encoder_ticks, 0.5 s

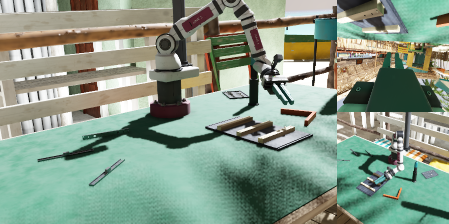R joints -41 52 110 -122 75 -43, 478 135 104, 81 -45 -37, 47 88 -5, 11. Camera 1165 -851 396, -78 56 -26, 60 80 -5
1579,2643,3294,659,2896,1555,11

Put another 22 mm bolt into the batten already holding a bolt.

1457,2472,3275,926,2797,1233,11
